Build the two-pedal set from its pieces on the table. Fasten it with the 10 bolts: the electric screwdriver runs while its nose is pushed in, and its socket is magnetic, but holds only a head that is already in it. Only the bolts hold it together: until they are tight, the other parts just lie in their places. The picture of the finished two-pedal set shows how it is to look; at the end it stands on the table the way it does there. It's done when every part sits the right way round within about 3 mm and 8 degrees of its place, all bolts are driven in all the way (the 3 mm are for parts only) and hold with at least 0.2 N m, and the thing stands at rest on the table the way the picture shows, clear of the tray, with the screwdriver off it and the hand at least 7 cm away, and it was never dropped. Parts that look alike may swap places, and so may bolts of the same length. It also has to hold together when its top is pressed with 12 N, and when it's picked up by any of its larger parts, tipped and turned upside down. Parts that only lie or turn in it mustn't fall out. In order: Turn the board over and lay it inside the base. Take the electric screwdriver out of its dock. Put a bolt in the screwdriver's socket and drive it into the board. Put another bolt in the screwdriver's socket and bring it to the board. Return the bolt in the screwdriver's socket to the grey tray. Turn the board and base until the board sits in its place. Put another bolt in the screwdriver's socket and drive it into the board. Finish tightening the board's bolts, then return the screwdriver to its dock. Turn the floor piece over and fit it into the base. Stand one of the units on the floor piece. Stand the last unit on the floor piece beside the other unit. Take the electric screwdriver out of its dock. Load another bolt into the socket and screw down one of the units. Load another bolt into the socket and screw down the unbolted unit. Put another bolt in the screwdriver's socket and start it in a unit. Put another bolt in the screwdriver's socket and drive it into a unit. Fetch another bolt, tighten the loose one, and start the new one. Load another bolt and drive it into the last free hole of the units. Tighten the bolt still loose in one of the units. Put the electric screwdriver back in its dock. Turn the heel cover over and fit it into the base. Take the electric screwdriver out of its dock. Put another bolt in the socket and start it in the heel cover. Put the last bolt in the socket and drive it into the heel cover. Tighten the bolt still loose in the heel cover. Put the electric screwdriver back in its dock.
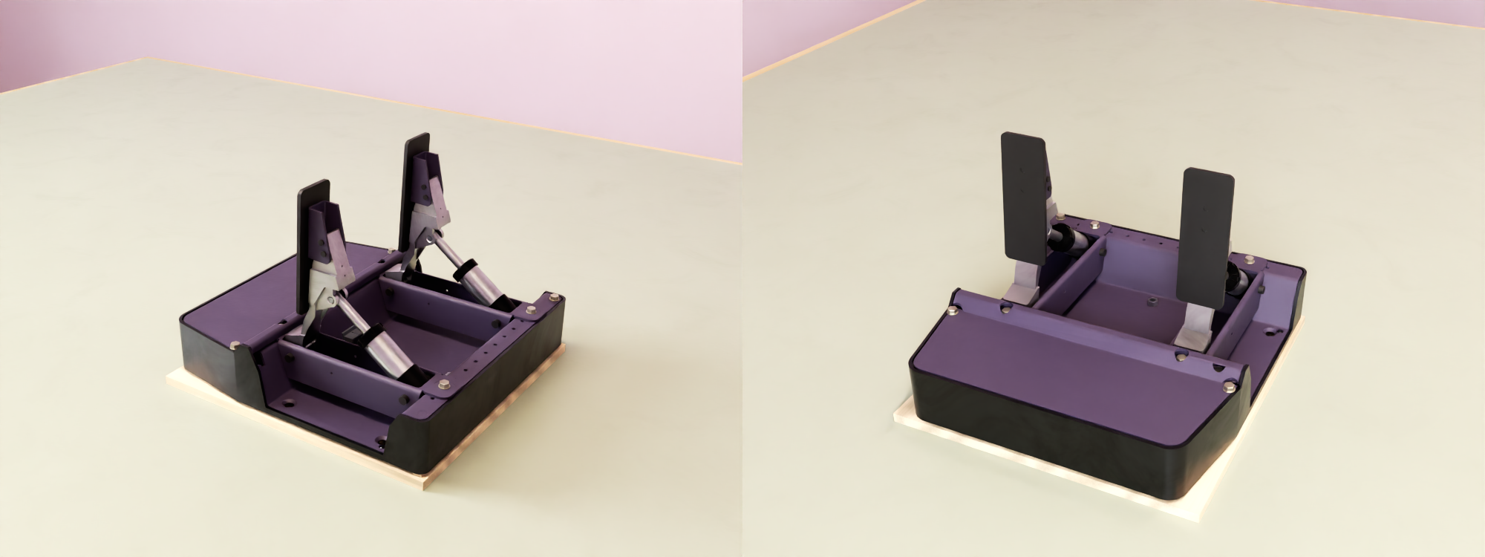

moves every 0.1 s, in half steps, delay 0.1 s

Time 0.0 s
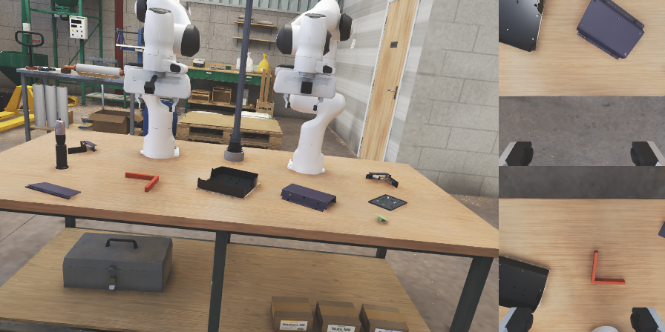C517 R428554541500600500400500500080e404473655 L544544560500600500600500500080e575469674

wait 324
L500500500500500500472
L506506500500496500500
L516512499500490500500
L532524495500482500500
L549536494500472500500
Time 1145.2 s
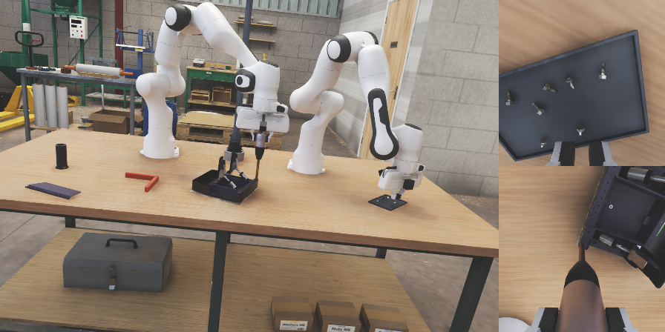C517 R515584597501600500400501502037e430478660 L656627595500600500589500545011e596488632

hold
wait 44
R499500498
R499502498
R500504500
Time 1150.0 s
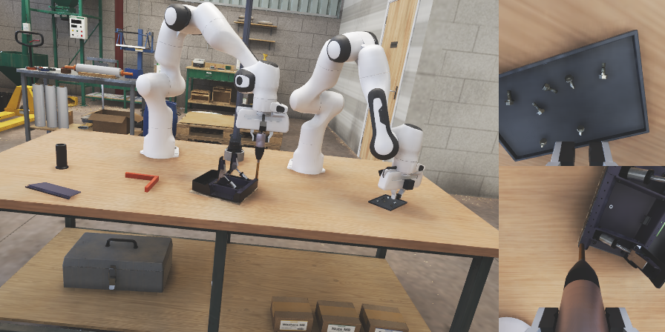C517 R515584597501600500400501502037e430478660 L656627595500600500589500545011e596488632

R500506500
R500508500
R498508501
R498508501
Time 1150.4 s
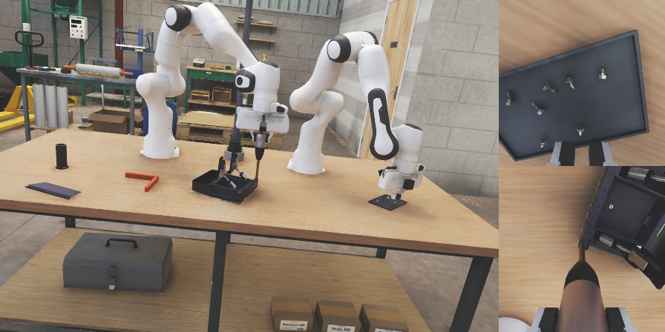C517 R515584597500600500400500502037e430478660 L656627595500600500589500545011e596488632

hold
R500508500
hold
hold
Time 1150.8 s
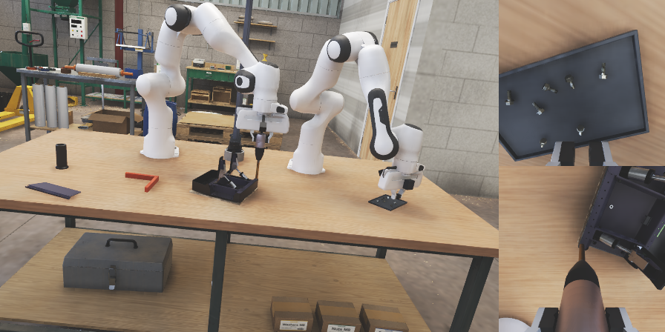C517 R515584597500600500400500502037e430478660 L656627595500600500589500545011e596488632

hold
R500508500
hold
hold
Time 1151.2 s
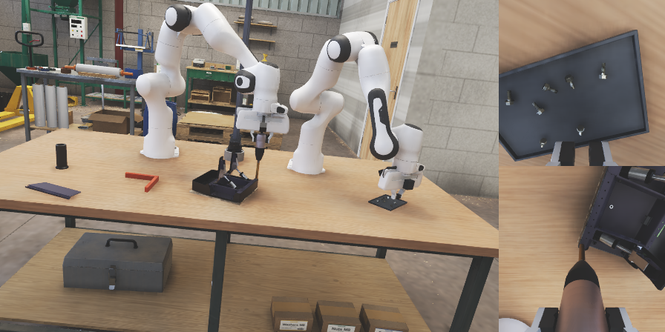C517 R515585597500600500400500502037e430478660 L656627595500600500589500545011e596488632

hold
hold
hold
hold
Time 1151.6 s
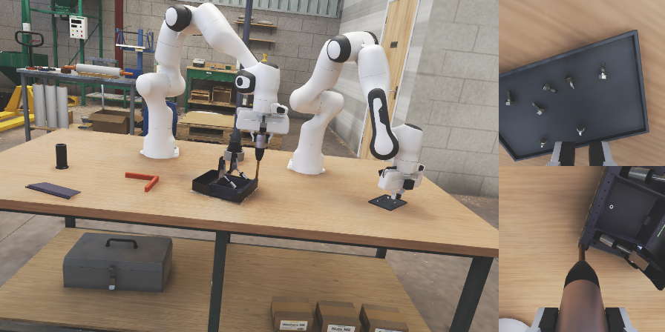C517 R515585597500600500400500502037e430478660 L656627595500600500589500545011e596488632

hold
hold
hold
hold
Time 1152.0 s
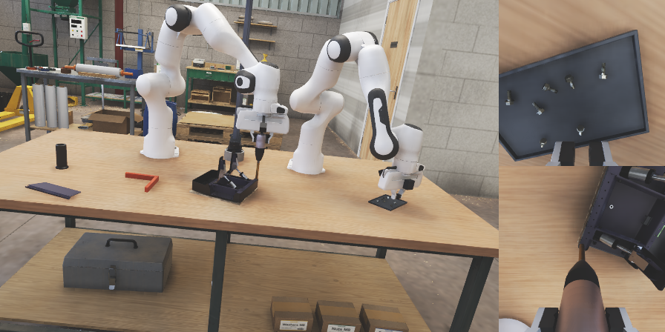C517 R515585597500600500400500502037e430478660 L656627595500600500589500545011e596488632

hold
hold
hold
hold
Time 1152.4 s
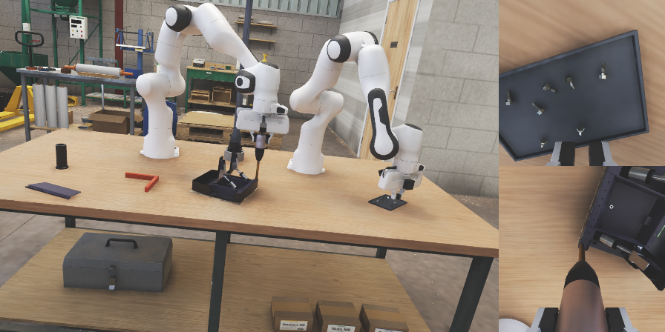C517 R515585597500600500400500502037e430478660 L656627595500600500589500545011e596488632

hold
hold
hold
L500502500
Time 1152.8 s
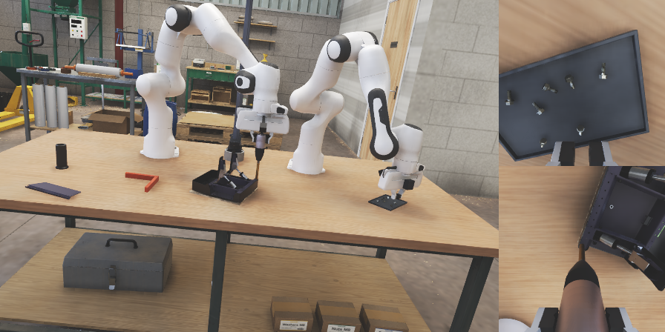C517 R515585597500600500400500502037e430478660 L656627595500600500589500545011e596488632

L499506498
L499512498500498500500
L498518501500496500500
L498518501
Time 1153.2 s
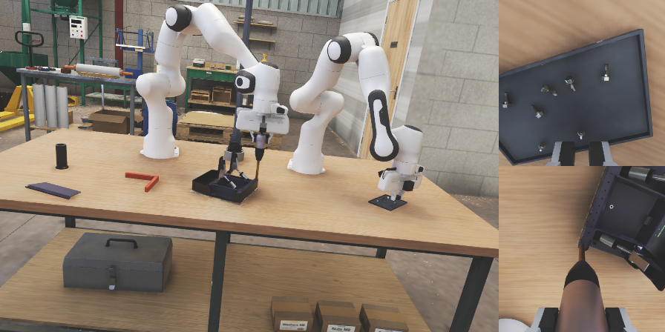C517 R515585597500600500400500502037e430478660 L656629595500600500589500546011e596489631

L500516500
L502512499500498500500
L500510500
hold
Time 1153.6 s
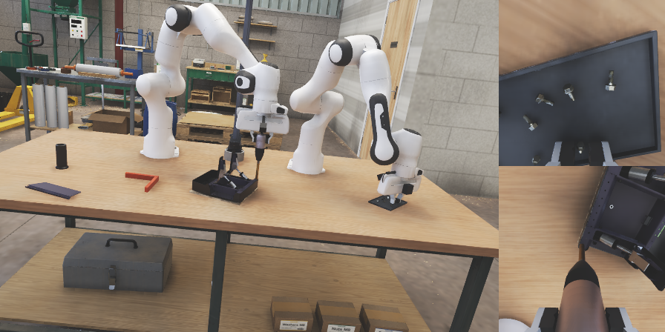C517 R515585597500600500400500502037e430478660 L656632595500600500588500547011e597491629

L500504500
hold
hold
hold
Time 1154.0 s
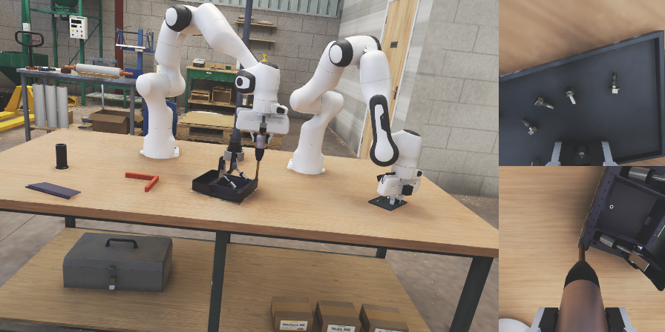C517 R515585597500600500400500502037e430478660 L656633595500600500588500547011e598491629

L500500500500500500497
hold
hold
L500500500500500500497
hold
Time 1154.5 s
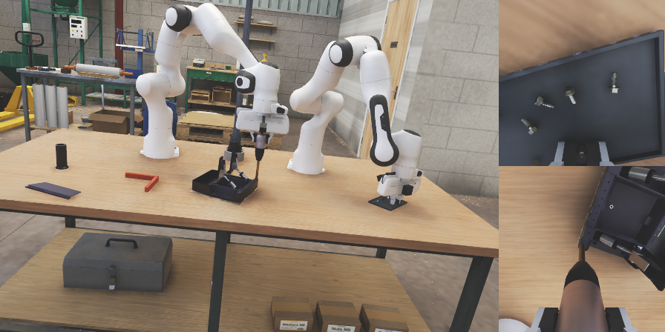C517 R515585597500600500400500502037e430478660 L656633595500600500588500547007e598491629

hold
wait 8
L498500501
L497500503
L496500506
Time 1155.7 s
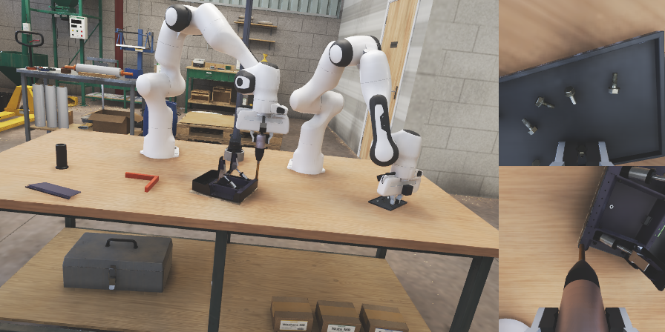C517 R515585597500600500400500502037e430478660 L656633595500600500588500547006e598491629

L494500508
L494500506
L497500503
hold
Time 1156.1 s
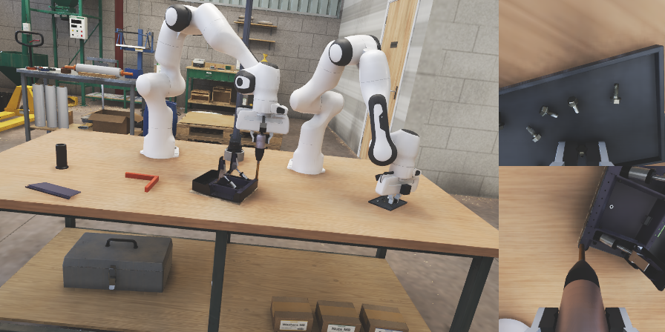C517 R515585597500600500400500502037e430478660 L655633597500600500588500547006e598491629

hold
L500498500500500500505
hold
L498500501
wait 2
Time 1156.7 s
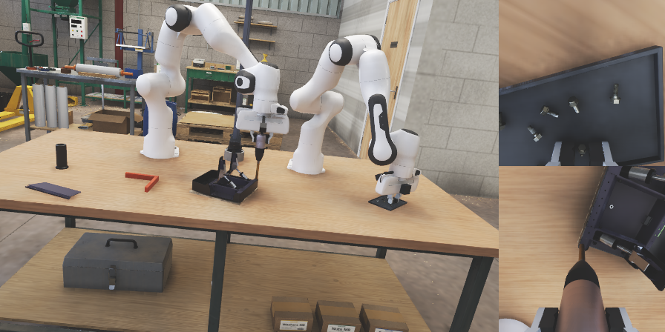C517 R515585597500600500400500502037e430478660 L655633597500600500588500547011e597490630

hold
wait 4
L501500497
L502500495
L504500492
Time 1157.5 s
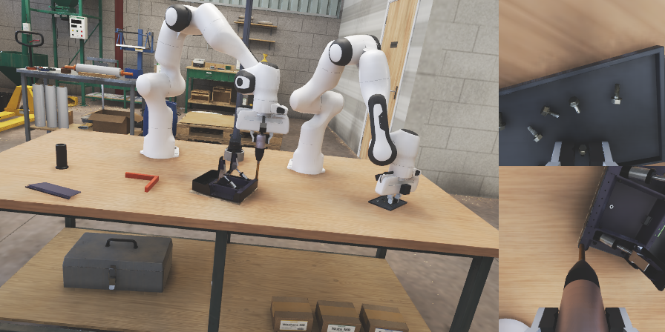C517 R515585597500600500400500502037e430478660 L655633596500600500588500547011e597491630

L506500492
L505500490
L504500492
hold
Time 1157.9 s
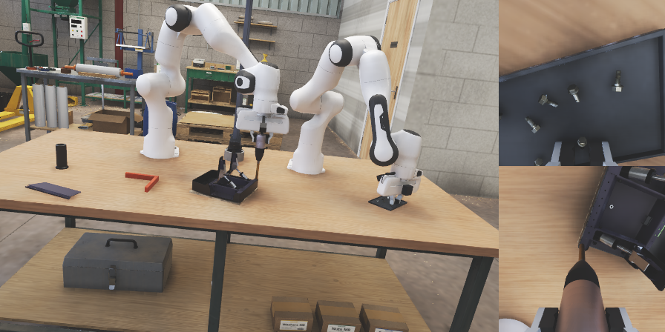C517 R515585597500600500400500502037e430478660 L656633595500600500588500547011e597491629

L502500499
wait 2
L500502500500500500497
L500502500500500500506
hold
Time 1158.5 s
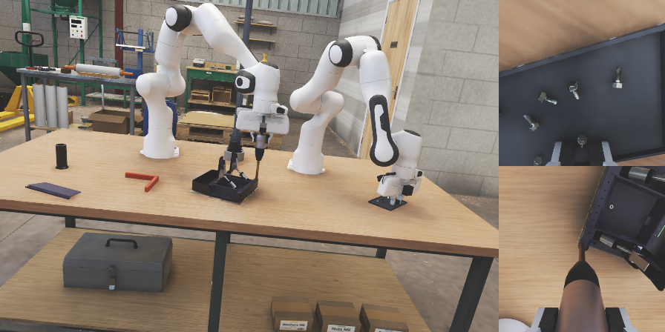C517 R515585597500600500400500502037e430478660 L656633594500600500588500547011e598492629

L500500500500500500497
L500500500
hold
hold
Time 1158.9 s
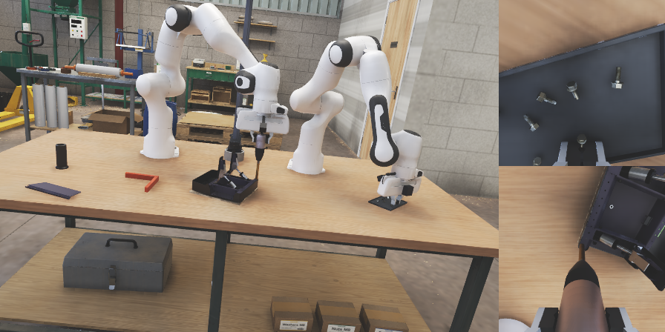C517 R515585597500600500400500502037e430478660 L656633594500600500588500547002e598492628

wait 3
L500498500
L500494500
L500488500
L499484498
L501480497
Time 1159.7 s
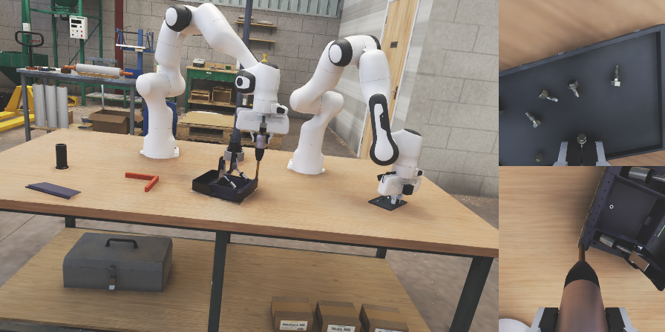C517 R515585597500600500400500502037e430478660 L656632594500600500588500547002e597491629

L502484499
L501488502
hold
hold
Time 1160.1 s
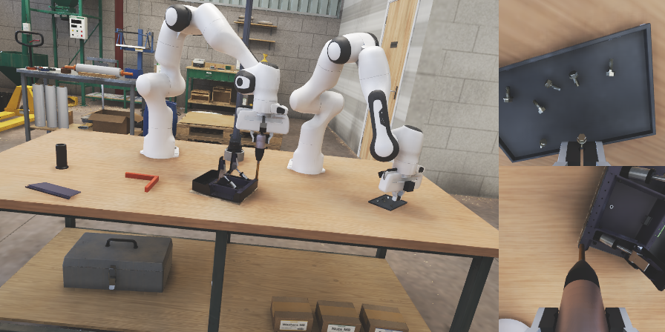C517 R515585597500600500400500502037e430478660 L656628594500600500588500547002e596489631

hold
hold
hold
hold
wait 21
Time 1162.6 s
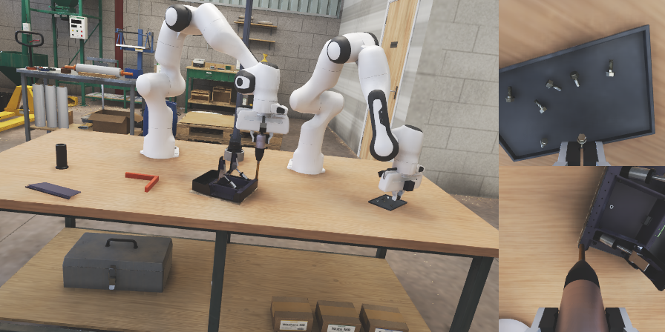C517 R515585597500600500400500502037e430478660 L656628594500600500588500547002e596489631

hold
hold
R500506500
hold
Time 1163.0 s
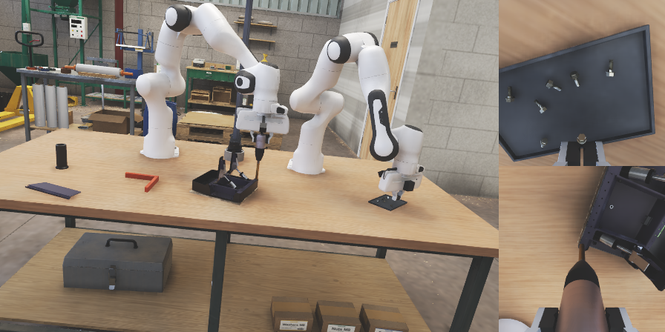C517 R515585597500600500400500502037e430478660 L656628594500600500588500547002e596489631

R500508500
R500508500
R500508500
hold
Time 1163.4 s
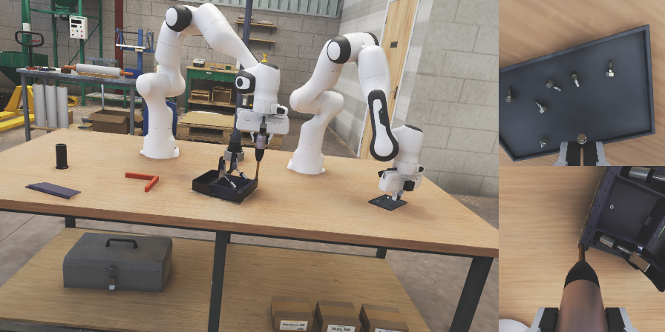C517 R515585597500600500400500502037e431479660 L656628594500600500588500547002e596489631

hold
hold
hold
hold
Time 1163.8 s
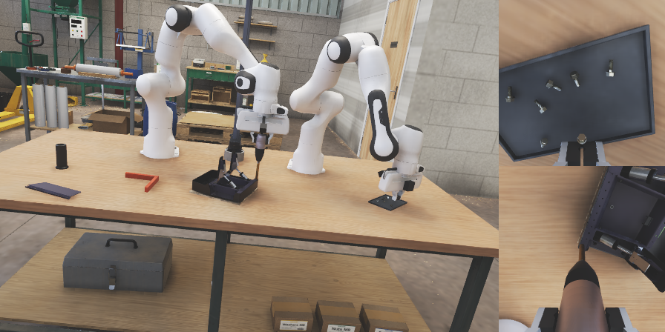C517 R515585597500600500400500502037e431479660 L656628594500600500588500547002e596489631

hold
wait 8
R501506502
hold
R500504500
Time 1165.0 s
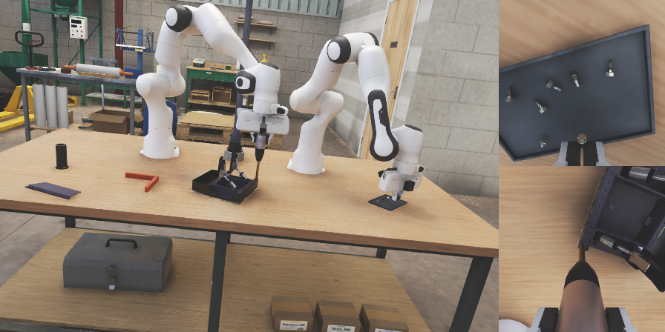C517 R515585597500600500400500502037e431479660 L656628594500600500588500547002e596489631

R500502500
R500498500
R498498501
R498498501
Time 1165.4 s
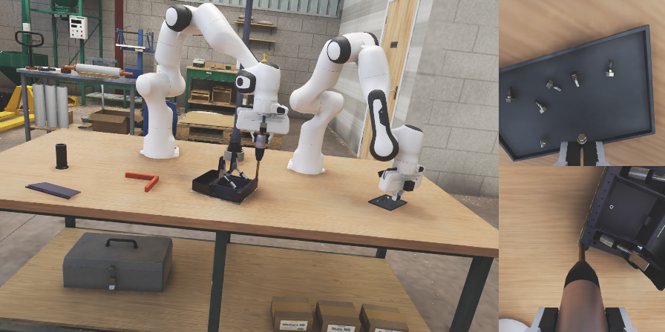C517 R515585597500600500400500502037e430478660 L656628594500600500588500547002e596489631

hold
hold
R500498500
hold
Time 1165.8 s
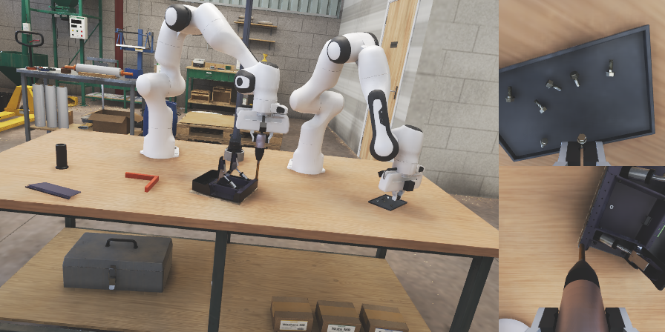C517 R515585597501600500400501502037e430478660 L656628594500600500588500547002e596489631

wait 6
R501498502501500502500
hold
hold
hold
R500498500
hold
hold
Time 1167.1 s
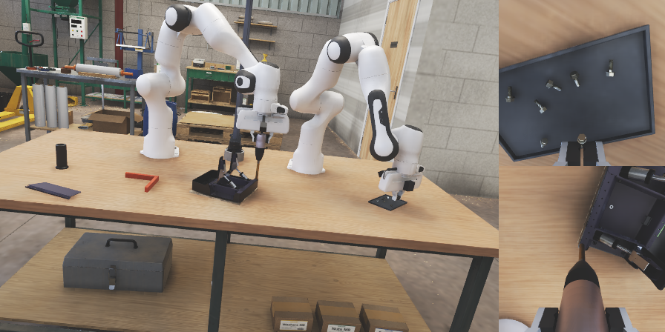C517 R515585597500600500400500502037e430478660 L656628594500600500588500547002e596489631

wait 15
L496498499
R500496500 L489492500501498502500
R498492501 L476484498501494504500
R498486501 L458474495500490506500
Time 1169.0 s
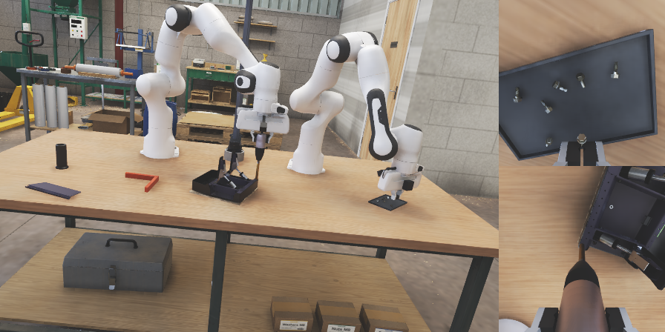C517 R515585597500600500400500502037e430478660 L655627594499600500588501548002e595488632

R499476498501500497500 L438466492501486510500
R500464494501500491500 L423460493503480514500
R498450488499500479500 L413460492503476516500
R496434482498500465500 L409462494504474518500
